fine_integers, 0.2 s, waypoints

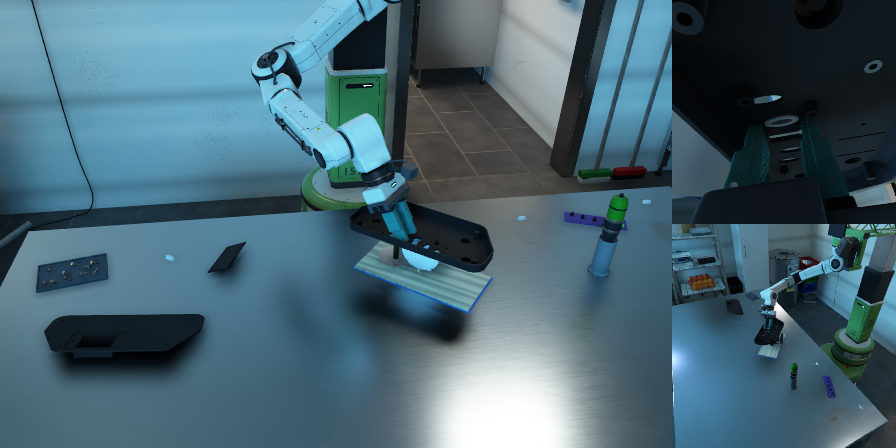R 845 -49 127, 32 39 -86, -76 65 1, 27. Base. Camera 1875 -340 844, -83 12 -55, 14 99 0
84534,-4899,12688,-11001,24074,3077,2702,0,0,0

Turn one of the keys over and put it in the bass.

84541,-4890,12672,-11002,24071,3060,3909,0,0,0
